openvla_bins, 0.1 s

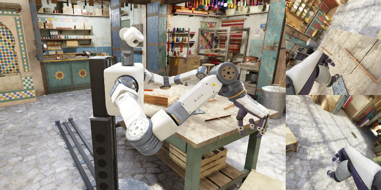R 361 127 654, 1 96 28, 92 10 -37, 21, tips 15 22 125, 15 72 125, 7 43 74, -10 40 66, -21 39 59. L 517 14 1503, -5 91 42, -96 8 -28, 16, tips 16 -26 123, 16 -69 125, 6 -44 71, -10 -40 64, -21 -39 58. Base. Camera 609, -1 -96 -28

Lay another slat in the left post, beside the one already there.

128 128 128 128 128 128 55 128 128 128 128 128 128 128 128 128 128 128 128 128 128 128 139 141 125 131 123 127 55 127 129 128 128 128 128 128 128 130 128 128 129 128 128 128 128 128 128
